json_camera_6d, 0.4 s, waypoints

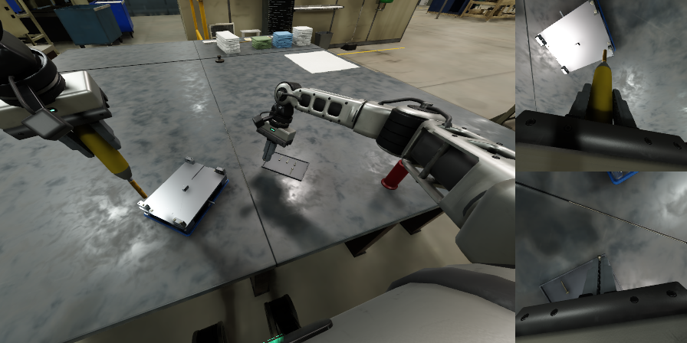R 32 -50 612, -25 78 58, -76 -53 38, 2. L -287 -47 329, -11 46 88, -88 37 -30, 34. Base. Head -18 47. Camera 461, 0 -68 -73
{"right": {"position": [0.032, -0.050, 0.612], "rotation": [-0.604, 0.337, -0.722, -0.755, -0.531, 0.384], "gripper": 0.002}, "left": {"position": [-0.287, -0.047, 0.329], "rotation": [0.465, 0.809, -0.360, -0.879, 0.372, -0.299], "gripper": 0.034}, "base": [0.000, 0.000, 0.000], "head": [-0.317, 0.818]}

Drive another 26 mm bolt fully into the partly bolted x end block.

{"right": {"position": [-0.004, -0.018, 0.557], "rotation": [-0.602, -0.081, -0.794, -0.556, -0.672, 0.489], "gripper": 0.000}, "left": {"position": [-0.210, -0.069, 0.334], "rotation": [0.520, 0.769, -0.372, -0.850, 0.507, -0.140], "gripper": 0.000}, "base": [0.000, 0.000, 0.000], "head": [-0.316, 0.818]}
